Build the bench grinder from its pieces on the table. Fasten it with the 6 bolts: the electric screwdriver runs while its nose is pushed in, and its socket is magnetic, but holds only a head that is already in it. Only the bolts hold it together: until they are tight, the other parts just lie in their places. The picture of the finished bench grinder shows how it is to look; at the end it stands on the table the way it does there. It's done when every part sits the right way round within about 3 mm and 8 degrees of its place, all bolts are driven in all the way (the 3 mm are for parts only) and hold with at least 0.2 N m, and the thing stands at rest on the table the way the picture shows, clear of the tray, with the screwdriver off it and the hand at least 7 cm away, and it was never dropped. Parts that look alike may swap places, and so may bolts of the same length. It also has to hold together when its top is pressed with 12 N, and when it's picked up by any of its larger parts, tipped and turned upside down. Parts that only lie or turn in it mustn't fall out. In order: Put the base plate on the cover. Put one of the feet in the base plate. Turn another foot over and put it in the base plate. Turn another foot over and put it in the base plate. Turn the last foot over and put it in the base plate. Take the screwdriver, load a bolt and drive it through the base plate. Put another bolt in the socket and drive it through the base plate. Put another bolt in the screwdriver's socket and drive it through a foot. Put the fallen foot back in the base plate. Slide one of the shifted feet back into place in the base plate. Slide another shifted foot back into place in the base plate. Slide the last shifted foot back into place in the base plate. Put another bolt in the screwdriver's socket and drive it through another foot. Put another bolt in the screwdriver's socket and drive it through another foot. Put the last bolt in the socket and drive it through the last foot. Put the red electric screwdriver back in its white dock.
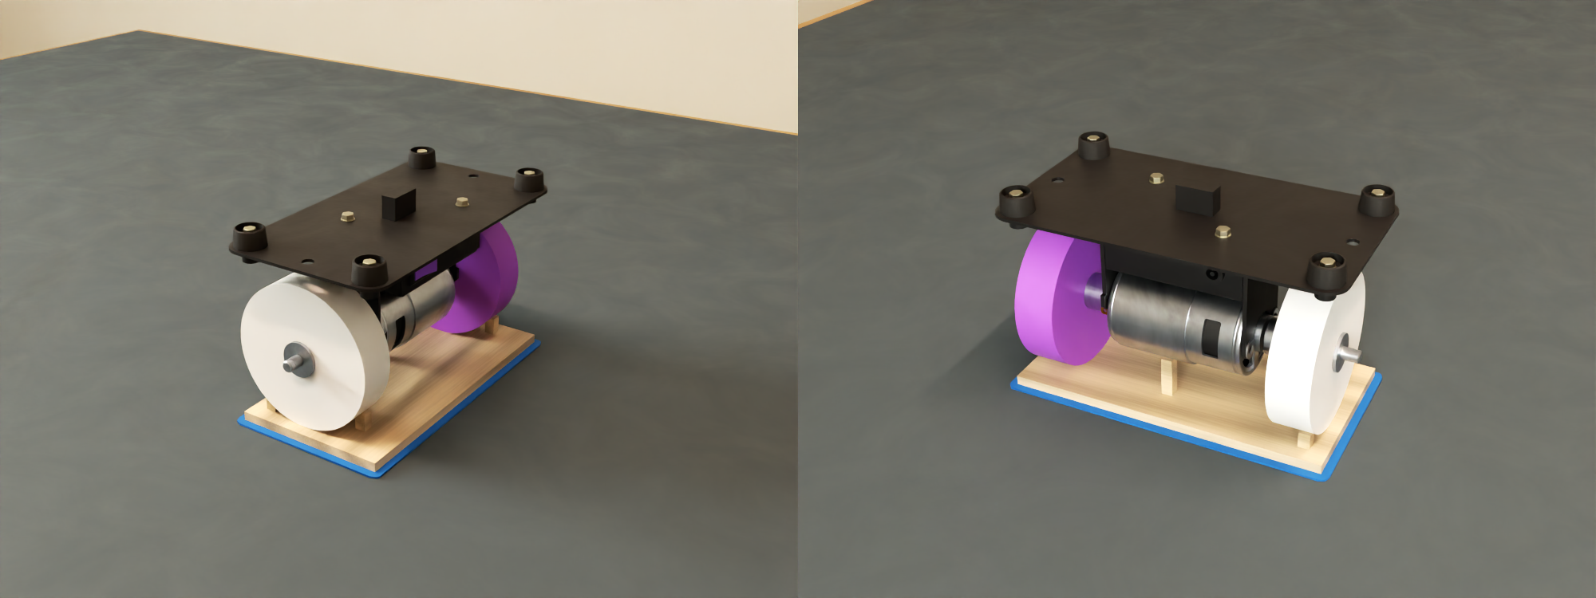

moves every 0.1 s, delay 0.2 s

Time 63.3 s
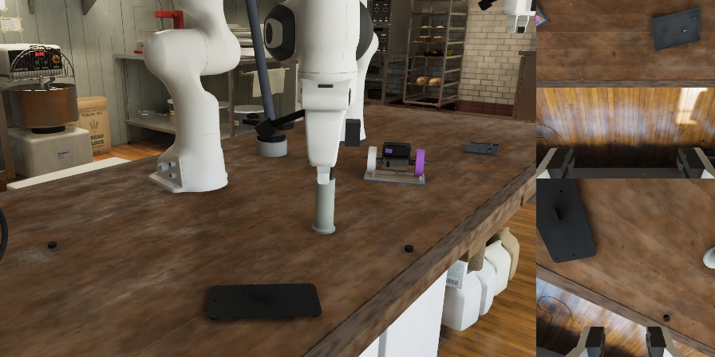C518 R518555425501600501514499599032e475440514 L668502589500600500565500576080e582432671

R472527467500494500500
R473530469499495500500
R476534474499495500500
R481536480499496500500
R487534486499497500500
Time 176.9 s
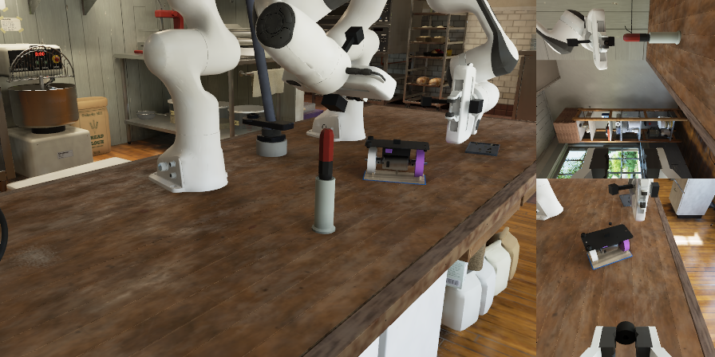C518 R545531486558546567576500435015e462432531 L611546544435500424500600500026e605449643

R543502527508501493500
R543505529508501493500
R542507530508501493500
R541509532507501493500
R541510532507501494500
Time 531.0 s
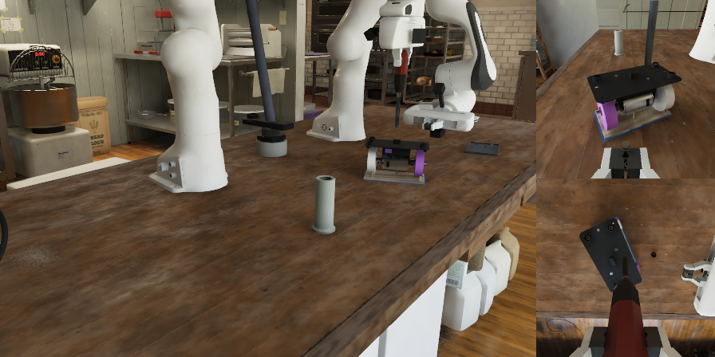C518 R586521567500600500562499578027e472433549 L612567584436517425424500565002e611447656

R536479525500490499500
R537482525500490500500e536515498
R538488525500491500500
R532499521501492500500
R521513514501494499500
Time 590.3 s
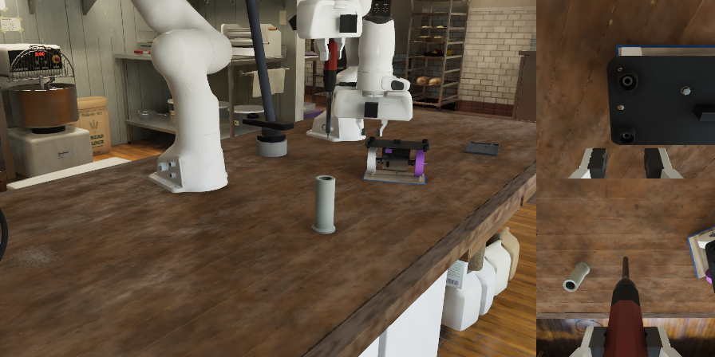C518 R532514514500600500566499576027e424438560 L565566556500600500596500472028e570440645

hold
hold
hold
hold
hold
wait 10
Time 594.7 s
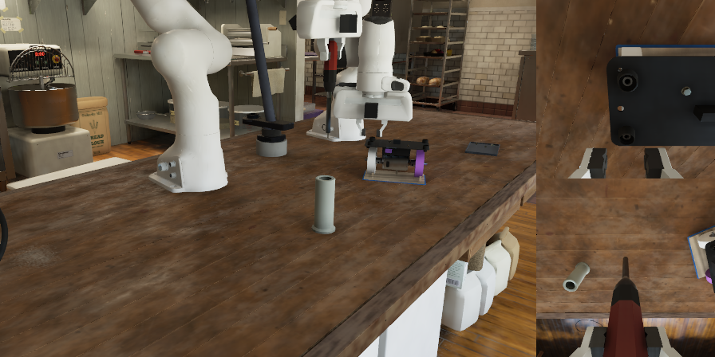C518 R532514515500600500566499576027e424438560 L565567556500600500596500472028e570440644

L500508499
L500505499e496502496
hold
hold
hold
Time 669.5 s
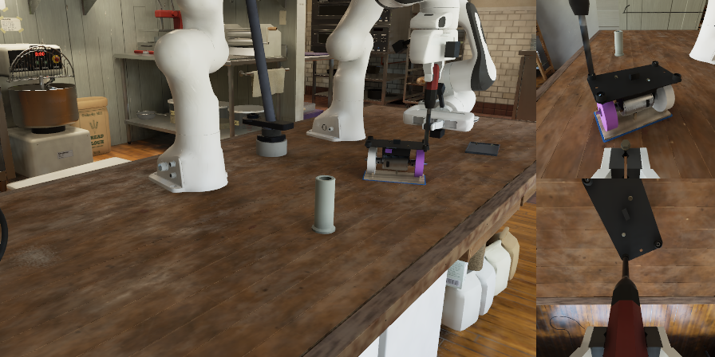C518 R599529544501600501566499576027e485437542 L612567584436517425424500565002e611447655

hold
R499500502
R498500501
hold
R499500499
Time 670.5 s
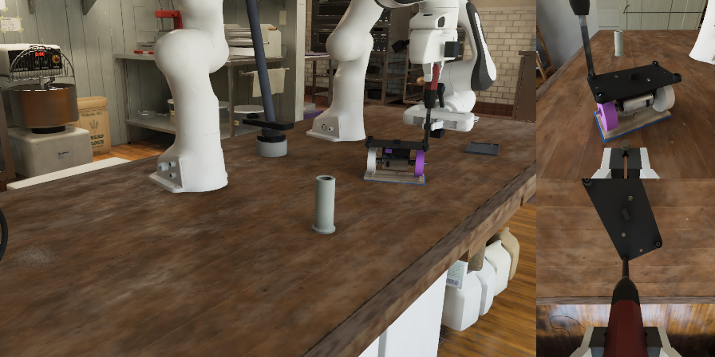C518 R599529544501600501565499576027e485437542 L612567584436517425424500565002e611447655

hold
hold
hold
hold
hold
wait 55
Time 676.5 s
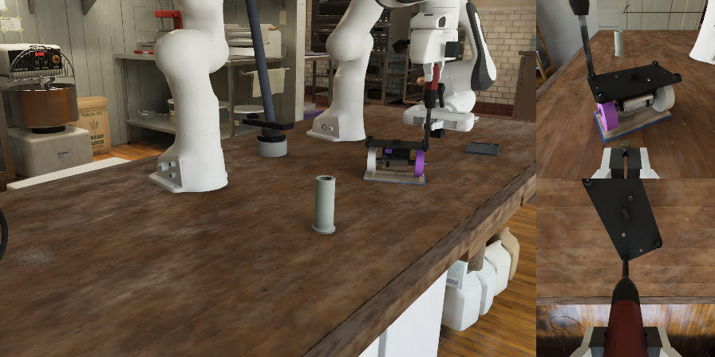C518 R599529544500600501566499576027e486437542 L612567584436517425424500565002e611447655

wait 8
R500503500
R500506500
R500508500
R500507500
R500507500
hold
hold
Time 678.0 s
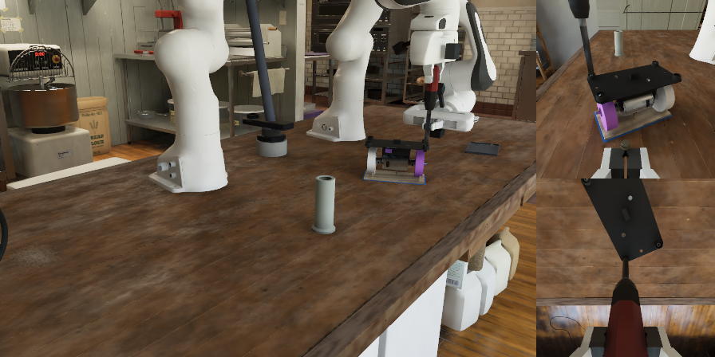C518 R599530544500600500566500576027e486438542 L612567584436517425424500565002e611447655

R499507500
hold
hold
R500508500
hold
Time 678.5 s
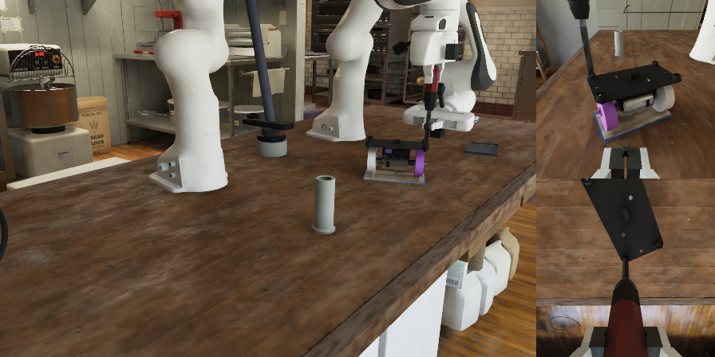C518 R599530544500600500566500576027e486438541 L612567584436517425424500565002e611447655

hold
R499507500
hold
hold
R499507500
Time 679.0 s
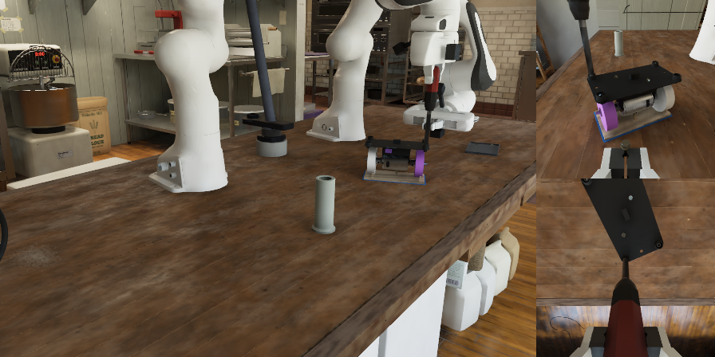C518 R599530544500600500566500576027e486438541 L612567584436517425424500565002e611447655

hold
R499508500
hold
hold
hold
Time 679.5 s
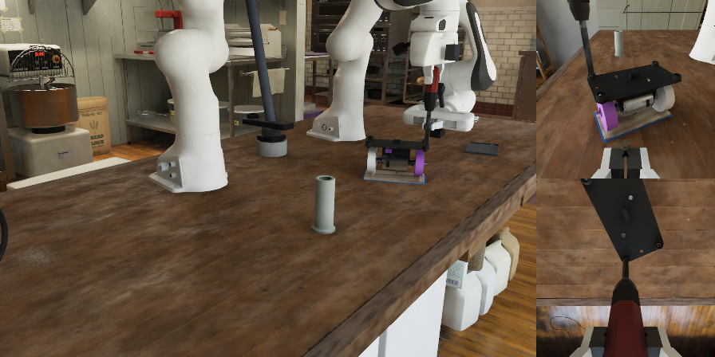C518 R599530544500600500566500576027e486438541 L612567584436517425424500565002e611447655

hold
hold
hold
hold
R500507500
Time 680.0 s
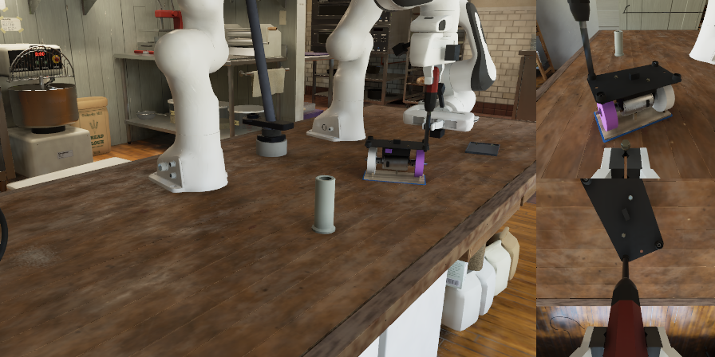C518 R599530544500600500566500576027e486438541 L612567584436517425424500565002e611447655

hold
R499508500
hold
hold
hold
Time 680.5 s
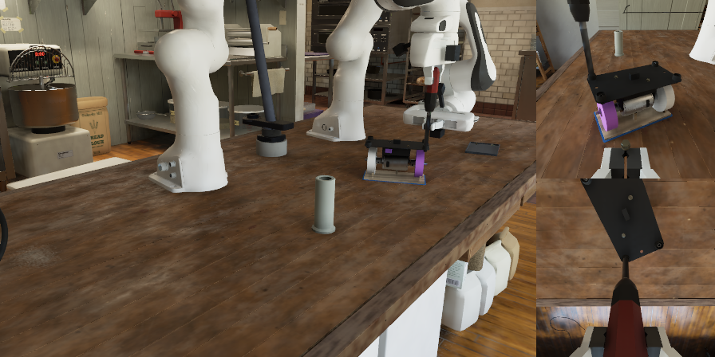C518 R599531544500600500566500576027e487438541 L612567584436517425424500565002e611447655

hold
hold
R500508500
hold
hold
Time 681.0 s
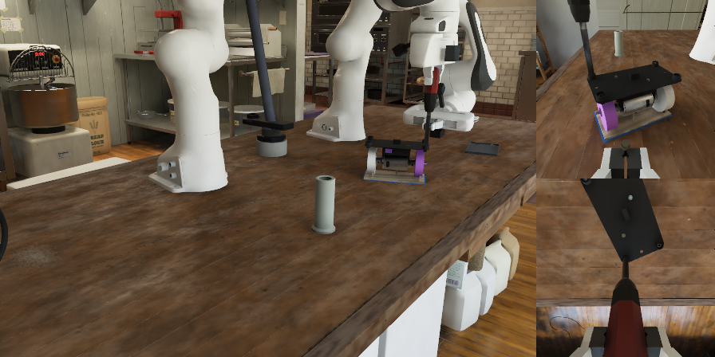C518 R599531544500600500565500576027e487438541 L612567584436517425424500565002e611447655

R499508500
hold
hold
R499507500
hold
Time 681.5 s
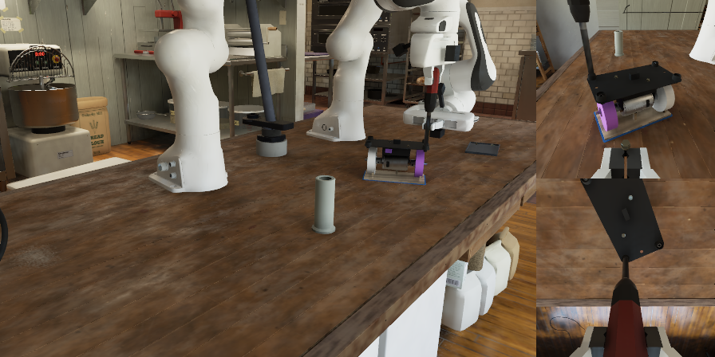C518 R599531544500600500565500576027e487438541 L612567584436517425424500565002e611447655

hold
hold
R500508500
hold
hold
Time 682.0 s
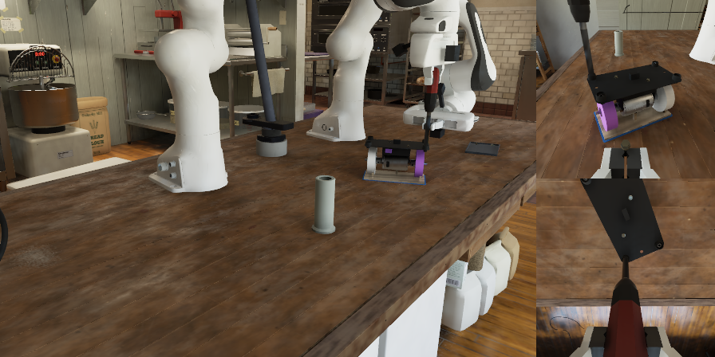C518 R599531544500600500566500576027e487438541 L612567584436517425424500565002e611447655

hold
hold
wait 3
R499505500
R499501501
R499496500
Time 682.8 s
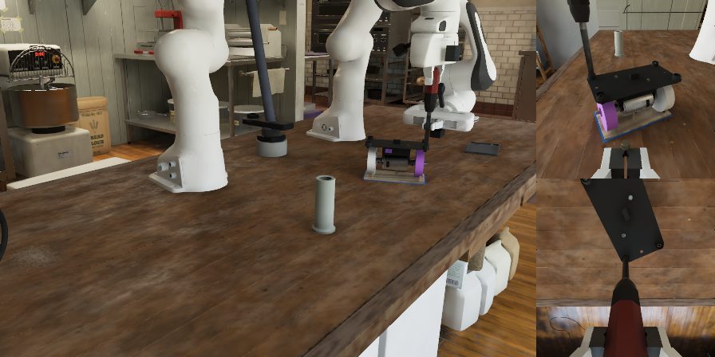C518 R599531544500600500566500576027e487438541 L612567584436517425424500565002e611447655

R499493500
R500489499
R501483500
R501483500
R500486500
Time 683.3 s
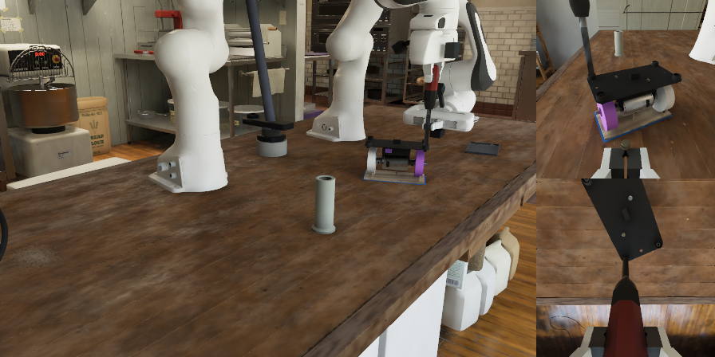C518 R599527544500600501566499576027e485437542 L612567584436517425424500565002e611447655

R500491499
R500496499
hold
hold
hold
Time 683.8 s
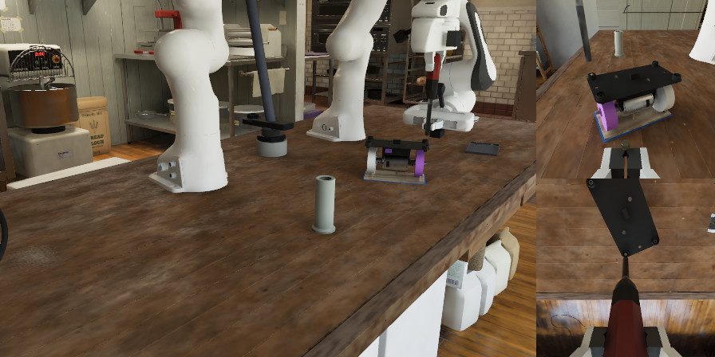C518 R599522544500600501566499576027e484437542 L612567584436517425424500565002e611447655

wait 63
R500499501
R502498505500501500500
R504497511500502500500
R507493521500504500500
R510489530500507500500
R512483538500511500500
R513480541500514500500
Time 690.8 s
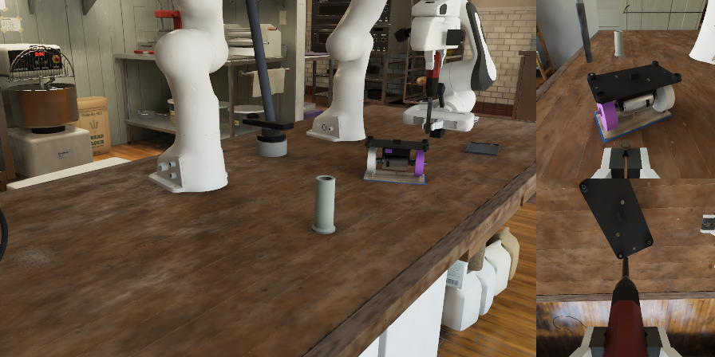C518 R600521549500600501568499573027e485437543 L612567584436517425424500565002e611447655

R513479542500515499500
R512481542500515499500
R513485543500515500500
R515492544500514500500
R513507534501511500500
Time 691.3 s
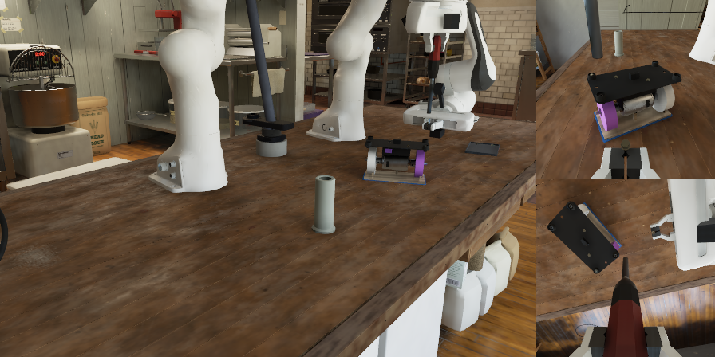C518 R608511572501600500586499551027e492441547 L612567584436517425424500565002e611447655

R509520522501508499500
R505522509
R501516503500501500500 L500500500
R500506498
hold
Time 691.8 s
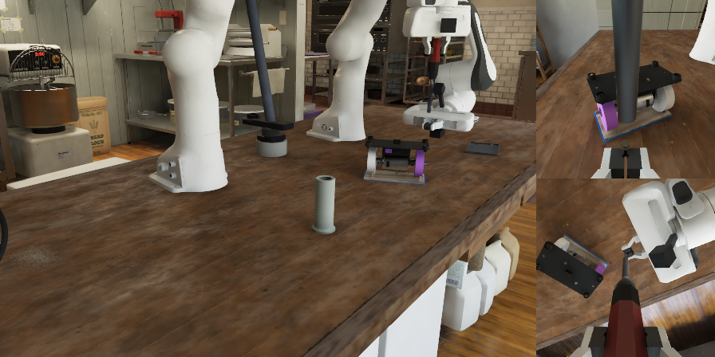C518 R612516585500600501593499537027e499445550 L612567584436517425424500565002e611447655

R500500499
hold
hold
hold
hold
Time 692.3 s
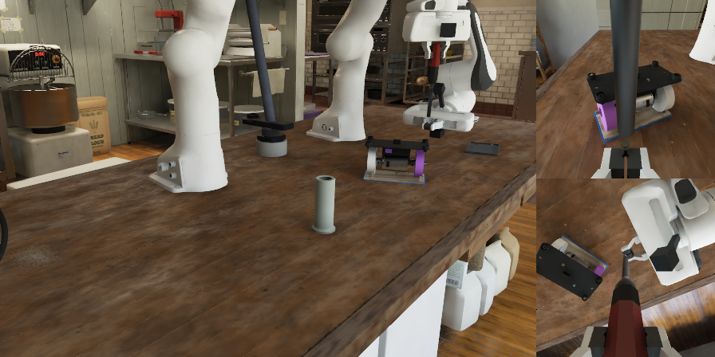C518 R613518585500600500593499537027e499445549 L612567584436517425424500565002e611447655

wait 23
R500502500
R500505500
R500507499
R499506499
R499505500
R500503500
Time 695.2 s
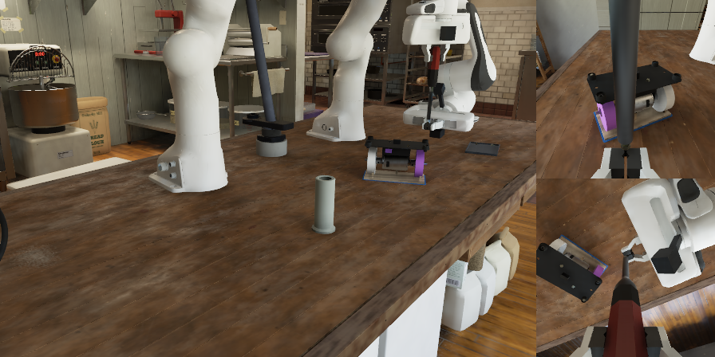C518 R612520585500600500593500537027e500445549 L612567584436517425424500565002e611447655

hold
R500501500
hold
R499501500
hold
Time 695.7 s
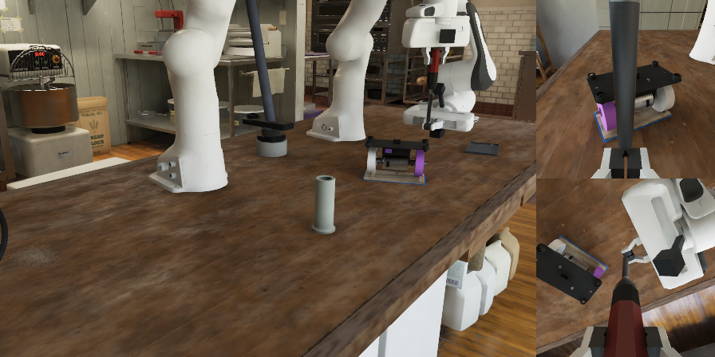C518 R612522584500600500593499537027e500445549 L612567584436517425424500565002e611447655

R500500500
R500500500
R500501501
hold
hold
hold
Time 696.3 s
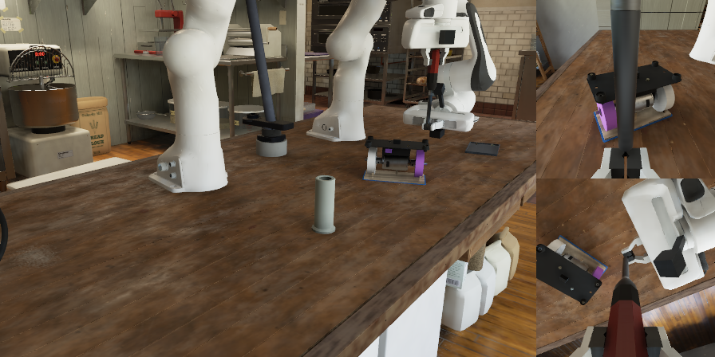C518 R612523585501600500593499537027e500445549 L612567584436517425424500565002e611447655

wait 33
L500500500500500500509
hold
hold
hold
hold
hold
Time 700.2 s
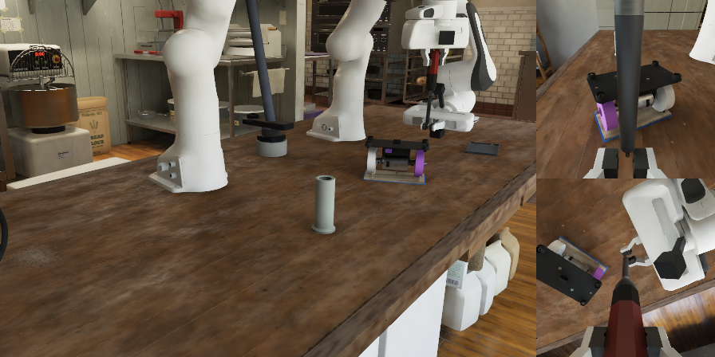C518 R612523585500600500593500537027e500445549 L612567584436517425424500565011e611447655

hold
L503499504
L507498508
R500495500 L514497516501500498500
R499489499 L520496523503500496500
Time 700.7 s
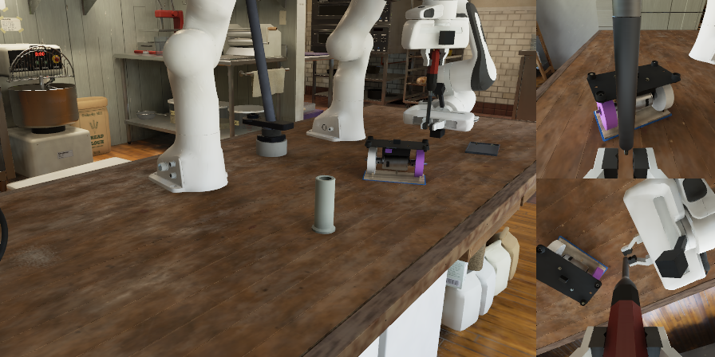C518 R612523585500600500593500537027e500445549 L613566585436517425424500565011e611447655

R495479496500498500500 L528496528506500492500
R489471492500495500500 L533497530508501489500
R478469486500493500500 L536499531510502486500
R468473480500492500500 L536501530511502484500
R461481474500490500500 L535502527512503484500
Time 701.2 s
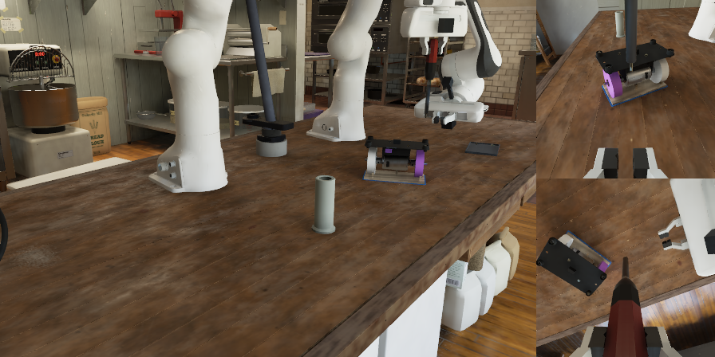C518 R609514582501600500591499541027e496443549 L626565598439532427424504565011e608443661

R457488472500489501500 L535502526513503483500
R456495472500489501500 L535503525514503482500
R457498473500489501500 L534502525514504482500
R457503473499488501500 L533503525515504483500
R457507473499489501500 L534504525515504482500
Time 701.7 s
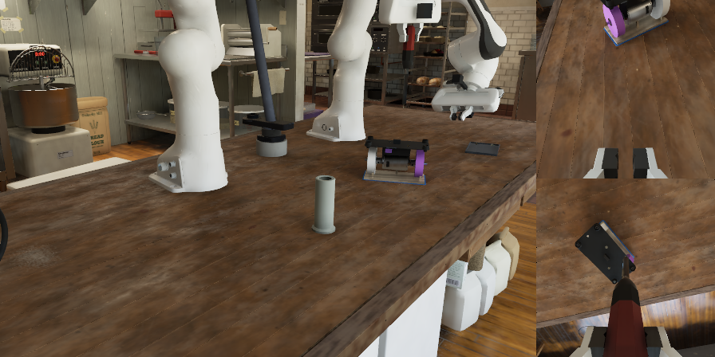C518 R588507569501600501581498558027e473433549 L645566613450564441430511571011e602438667

R458516475500490500500 L535505525515504482500
R462524477500491501500 L536504525515505483500
R473529483499493501500 L537506525515505484500
R486529489499495501500 L537508525515505484500
R494523495 L535511525515505484500
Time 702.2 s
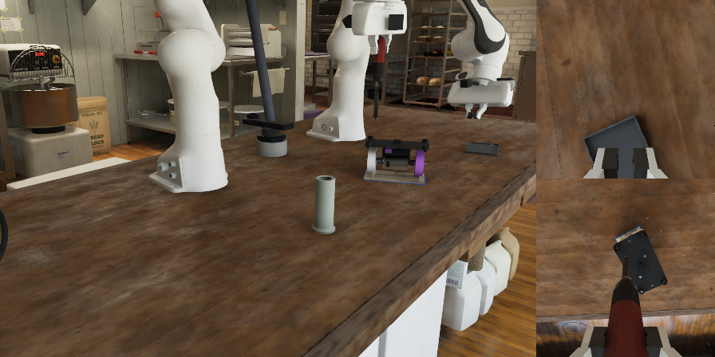C518 R566516555501600501568499574027e450431552 L665568628472590467441511580011e600438668

R498516499500499500500 L535513525515504485500
R500507501 L533520524514504487500
L531525521512504488500
R500499500 L523529515510504490500
L514529508508503493500
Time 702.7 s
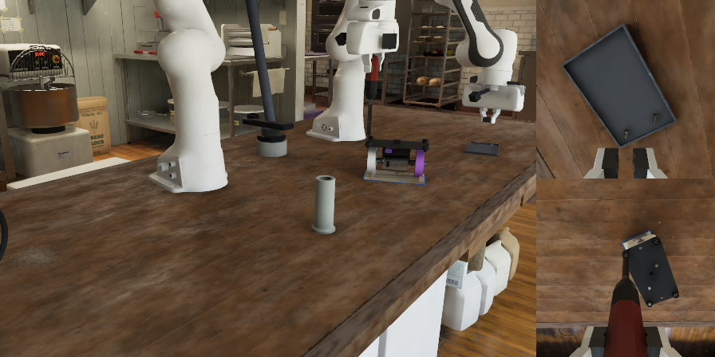C518 R564524554501600500566499575027e451431552 L682575640491599490449504586011e606441665

L507525502505501496500
L503518500
L500510499
hold
L500501500
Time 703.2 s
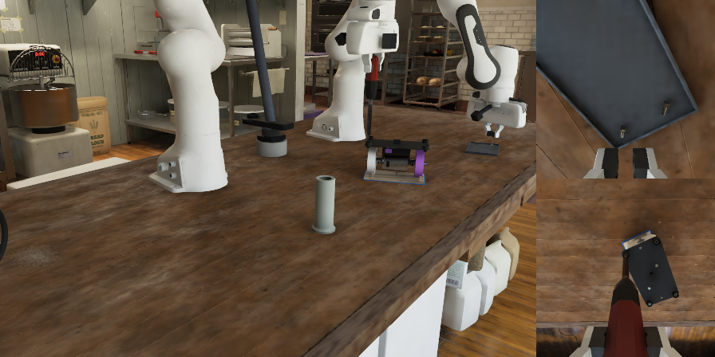C518 R564524554501600500566499575027e451431552 L687587643499600500452500588011e615448658

hold
hold
hold
hold
hold
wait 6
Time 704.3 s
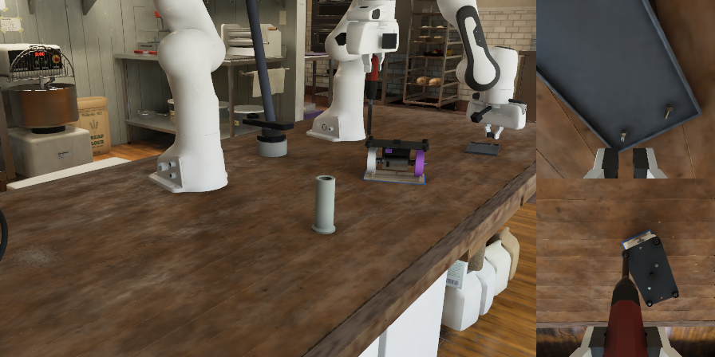C518 R564524554501600500566499575027e451431552 L687588643500600500452500588011e616449657

hold
hold
hold
hold
hold
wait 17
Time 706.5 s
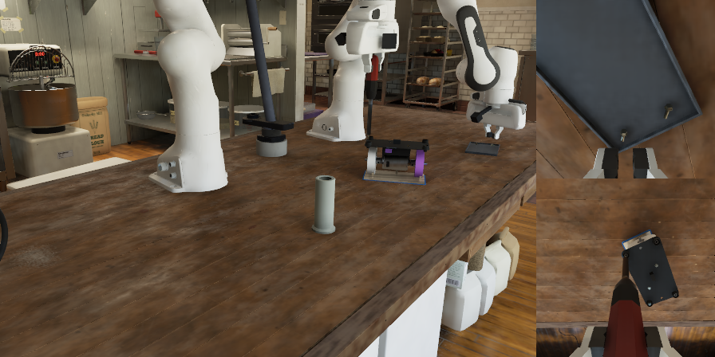C518 R564524554501600500566499575027e451431552 L687588643499600500452500588011e616449657

hold
hold
hold
hold
hold
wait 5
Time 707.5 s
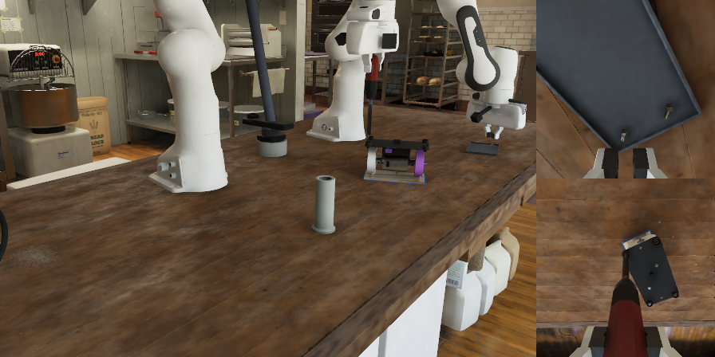C518 R564524554501600500566499575027e451431552 L687588643499600500452500588011e616449657

hold
hold
hold
hold
hold
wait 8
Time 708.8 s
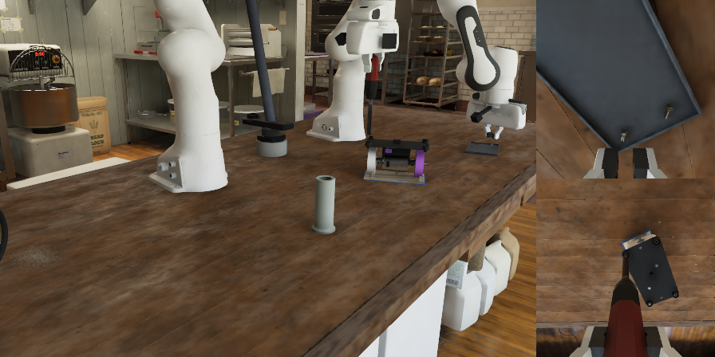C518 R564524554501600500566499575027e451431552 L687588643499600500452500588011e616449657

hold
hold
hold
hold
hold
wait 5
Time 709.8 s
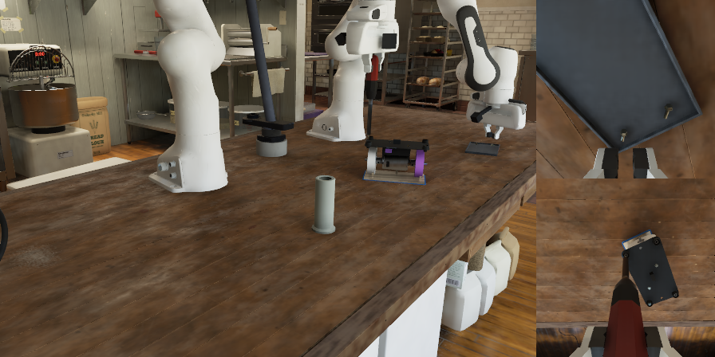C518 R564524554501600500566499575027e451431552 L687588643499600500452500588011e616449657

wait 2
R500500500 L500501500500501500500
R500503500 L500504500500502500500
R500505501 L500507500500504500500
R500505501 L500509499500506500500
R500504500 L500509499500507499500
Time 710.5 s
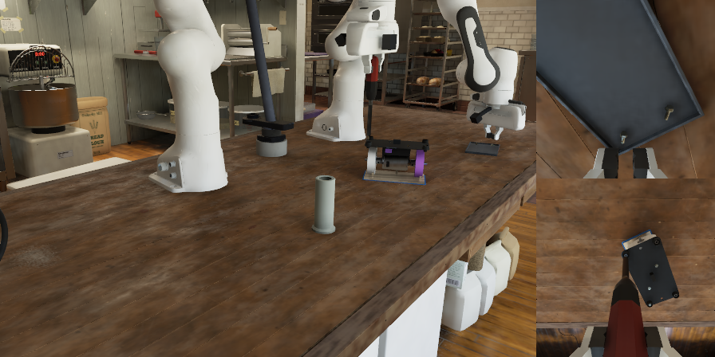C518 R564525554501600500566499575027e452431552 L687589643499600500453500588011e616449657

L500510499500506499500
R500501500 L500510501500504500500
L500508500
R500501500 L500505500
L500502499
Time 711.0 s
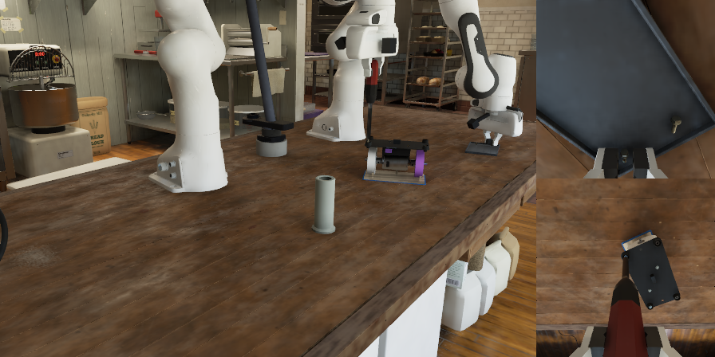C518 R564527554501600500566499575027e453431552 L687594643500600500462500593011e620452657

R500501500 L500501500500500500497
L500501500500500500506
hold
R501500500 L500500500500500500506
hold
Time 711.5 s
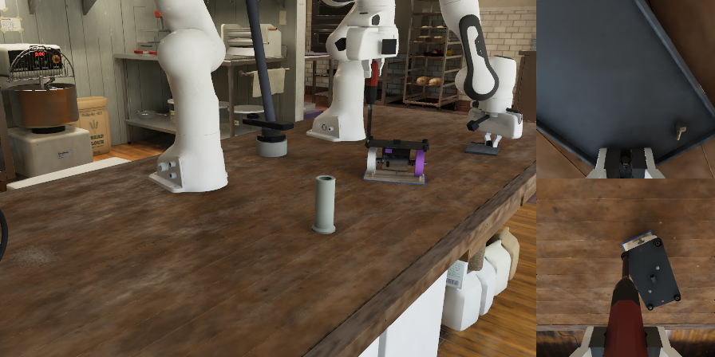C518 R564527554501600500566499575027e453431552 L687595642500600500463500593007e621453656

hold
L500500500500500500506
L498499499
L496499498
L495500498
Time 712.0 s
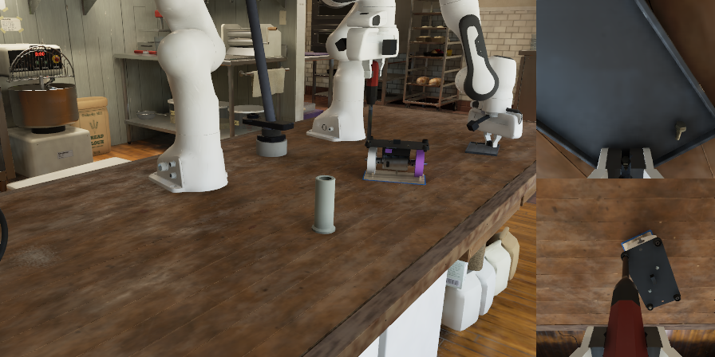C518 R564528554501600500566499575027e453431551 L687595642500600500463500593006e621453656

L495500498
L495500498
L495500498
L495501499
L497500499
